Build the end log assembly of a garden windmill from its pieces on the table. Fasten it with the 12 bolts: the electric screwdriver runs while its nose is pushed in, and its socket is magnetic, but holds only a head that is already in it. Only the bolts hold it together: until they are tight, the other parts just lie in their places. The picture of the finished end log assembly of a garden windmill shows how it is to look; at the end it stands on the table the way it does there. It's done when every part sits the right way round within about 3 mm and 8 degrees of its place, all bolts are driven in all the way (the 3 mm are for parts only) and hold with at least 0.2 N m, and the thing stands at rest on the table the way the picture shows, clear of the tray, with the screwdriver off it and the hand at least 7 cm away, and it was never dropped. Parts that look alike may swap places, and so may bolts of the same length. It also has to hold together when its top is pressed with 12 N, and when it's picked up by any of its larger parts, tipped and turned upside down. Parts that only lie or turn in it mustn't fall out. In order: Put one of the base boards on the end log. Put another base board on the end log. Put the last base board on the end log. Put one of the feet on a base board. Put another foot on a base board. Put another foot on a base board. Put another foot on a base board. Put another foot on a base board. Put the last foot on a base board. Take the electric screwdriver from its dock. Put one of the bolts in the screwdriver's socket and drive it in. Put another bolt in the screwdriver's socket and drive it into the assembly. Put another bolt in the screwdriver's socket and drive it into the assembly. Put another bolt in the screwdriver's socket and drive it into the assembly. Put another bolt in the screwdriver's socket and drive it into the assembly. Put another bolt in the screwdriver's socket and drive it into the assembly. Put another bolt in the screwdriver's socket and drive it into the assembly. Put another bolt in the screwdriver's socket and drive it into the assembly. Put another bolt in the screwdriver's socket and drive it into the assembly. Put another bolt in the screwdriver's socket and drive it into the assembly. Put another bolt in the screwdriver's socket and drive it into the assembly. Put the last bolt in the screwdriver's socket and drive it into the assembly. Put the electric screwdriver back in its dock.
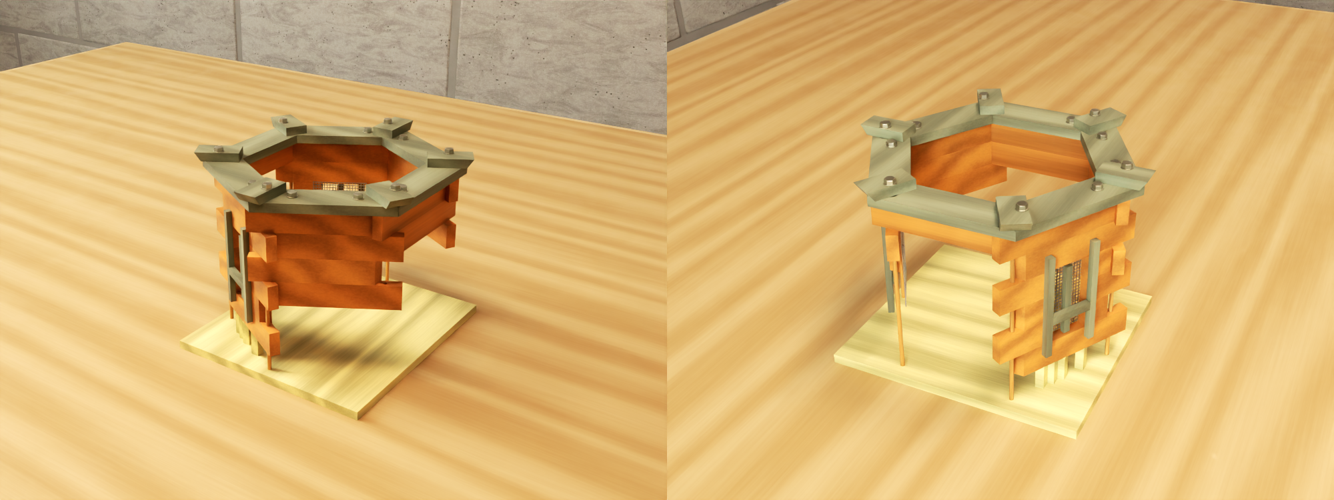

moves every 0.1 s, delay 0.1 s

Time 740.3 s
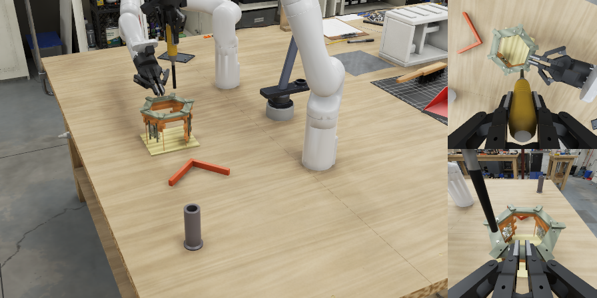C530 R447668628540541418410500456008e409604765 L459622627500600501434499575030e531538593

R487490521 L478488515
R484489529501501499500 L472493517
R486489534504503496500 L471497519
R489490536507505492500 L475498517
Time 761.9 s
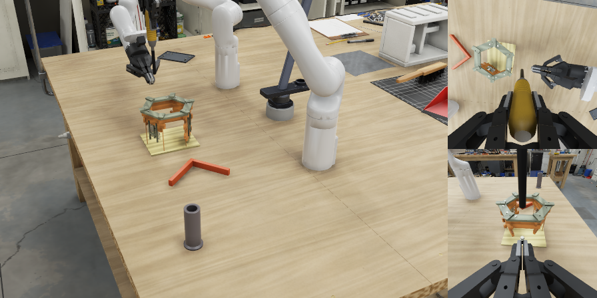C530 R437667648541541419411500455001e420595780 L443615639500600501448499585030e512551603

R506493489
R502496496
hold
hold
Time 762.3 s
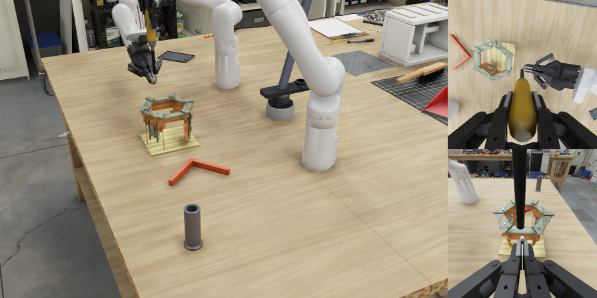C530 R440664642540542418410499456001e419593776 L443615639500600501448499585030e511551603

hold
R500500500
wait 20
L498502501500499500500
L497506503500498500500
L497508503500498500500
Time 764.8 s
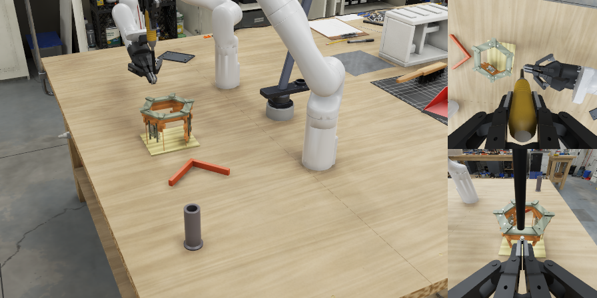C530 R440664642540541418410500456001e419593776 L442615639500600501448499585030e511551603

L499507502500498500500
L499503501
hold
hold
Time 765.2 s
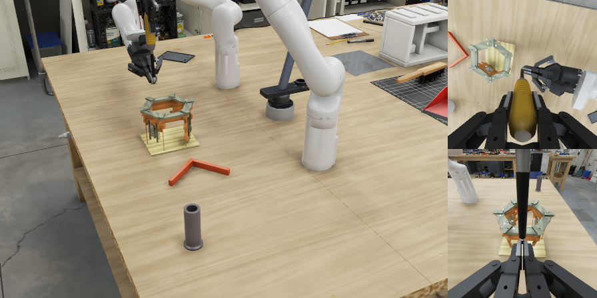C530 R440664642540541418410500456001e419593776 L441619640500600501445499583030e511551604

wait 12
L500500500
L500502500
L500503500
L500502500
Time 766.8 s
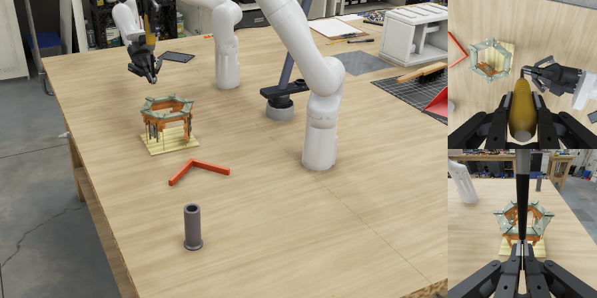C530 R440664642540541418410500456001e419593776 L441619640499600501445499583030e511551604

hold
hold
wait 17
L500501500500499500500
L500500500500495500500
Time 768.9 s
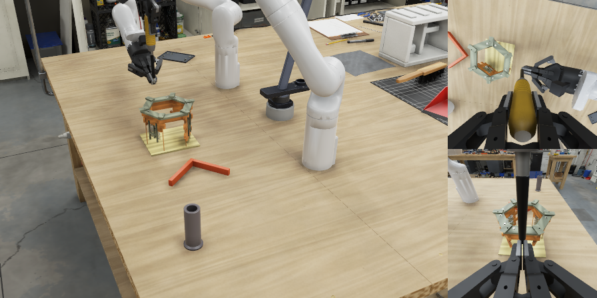C530 R440664642540542418410500456001e419592776 L441619640500600501445499583030e511551604

L500500500500492500500
L500500500500490500500
L500500500500490500500
L500500500500494500500
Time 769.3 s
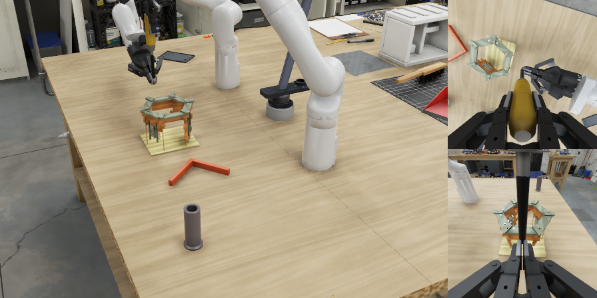C530 R440664642540542418410500456001e419592776 L441619640500600501438499579030e511551604

hold
hold
hold
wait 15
L500500500500504500500
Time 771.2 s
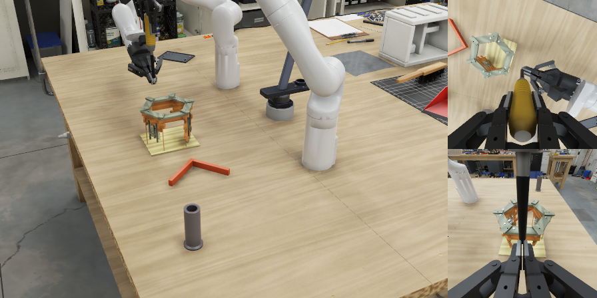C530 R440664642540542418410500456001e419593776 L441619640499600501433499574030e511551604

L500501500500511500500
L500501501500515500500
L500501500500516500500
L500500500500517500500
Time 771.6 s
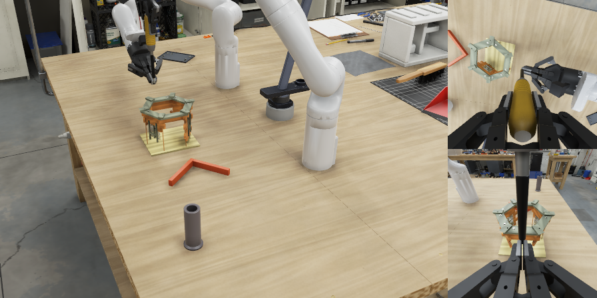C530 R440664642540542418410500456001e419593776 L441619640500600500446499584030e511551604

L500500500500517500500
L500500500501511500500
L500500500501505500500
hold
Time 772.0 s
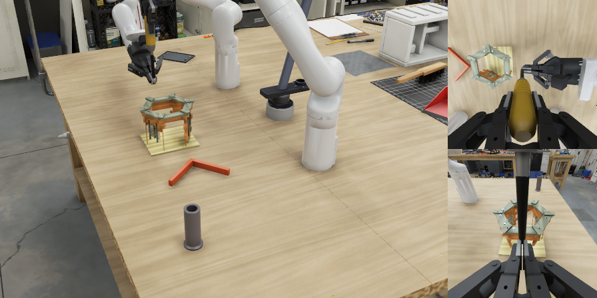C530 R440664642540542418410500456001e419592776 L441619640500600501462499593030e510552603

L500500501500500500500
hold
hold
hold
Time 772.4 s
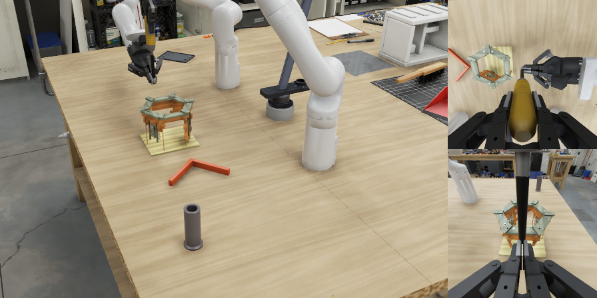C530 R440664642540542418410500456001e419593776 L441619640500600501463499593030e510552603

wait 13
L500500500500497500500
L500500500500487500500e504499505
L500500499500477500500
L501500500500473500500
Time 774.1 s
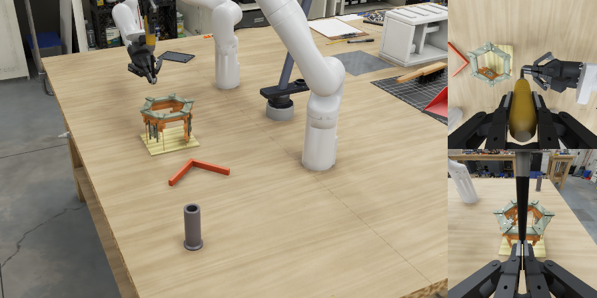C530 R440664642540542418410500456001e419593776 L441619640500600501452499588030e511551604

L501500500500472500500
L500500500500472500500
L500500500500472500500
L500500500500472500500
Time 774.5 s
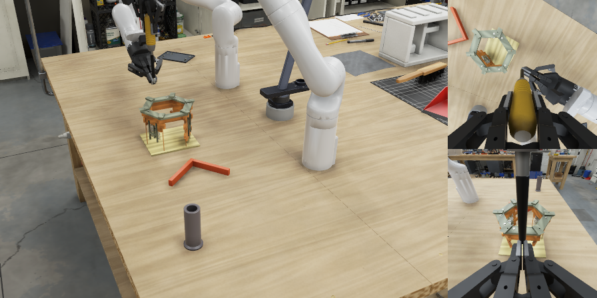C530 R440664642540542418410500456001e419593776 L441619640499600501420499561030e513551606

L501500500500472500500
L501500500500472500500
L501501501500472500500
L500501501500475499500
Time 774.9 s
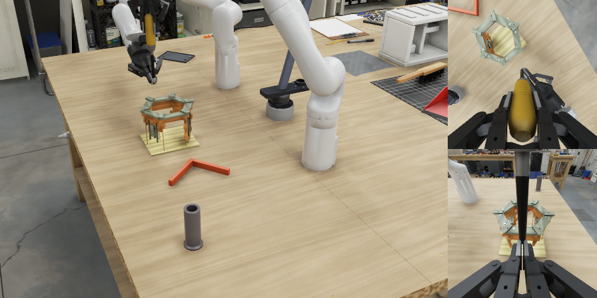C530 R440664642540542418410500456001e419593776 L441619640498600500403498523030e514550607

L500501500500485499500
hold
hold
hold
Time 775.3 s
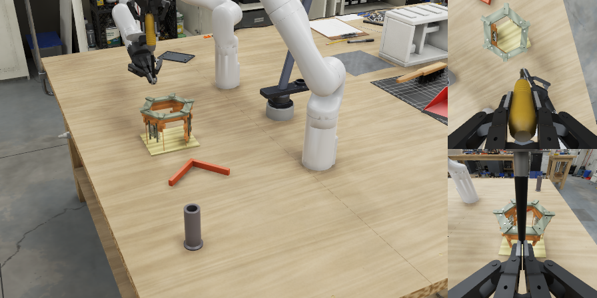C530 R440664642540542418410500456001e419593776 L441619640499600500400499504030e514551609

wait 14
L500500500
L500498500
L500495500
L500492500500501500500
L499491499500503500500
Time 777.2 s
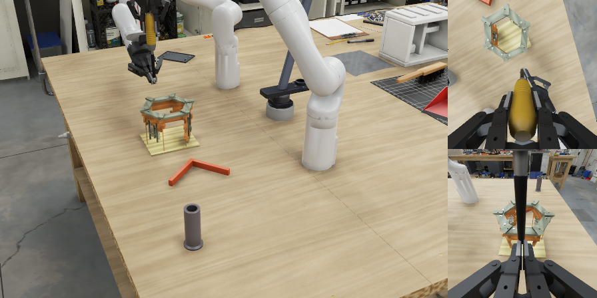C530 R440664642540541418410500456001e419593776 L442619640499600500400499505030e514551609

L499493499500509500500
L500497499500515500500
L501498499500518500500
L501497499500518501500
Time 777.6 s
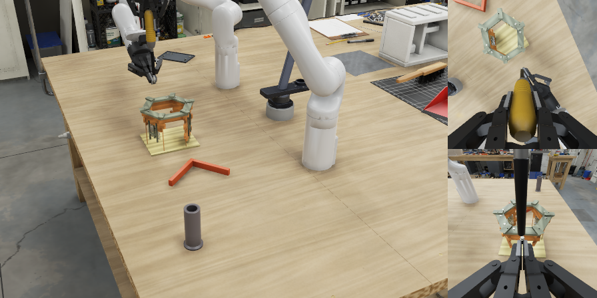C530 R440664642540541418410500456001e419593776 L441617640499600500402499517030e513552608

L501497499500518500500
L501497500500518500500
L500498500500518500500
L501498500500518500500
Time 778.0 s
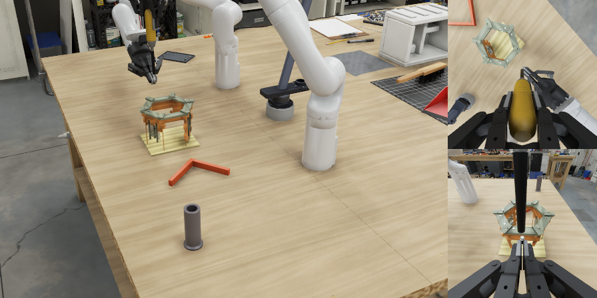C530 R440664642540541418410500456001e419593776 L442616639499600500411499546030e513551607

L501498499500518500500
L502498499500517500500
L501497499500516500500
L501497499500514500500
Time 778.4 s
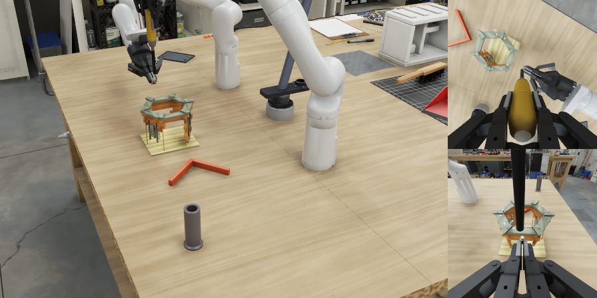C530 R440664642540541418410500456001e419593776 L443615639499600500426499567030e512551606

L500498499500509500500
hold
hold
hold
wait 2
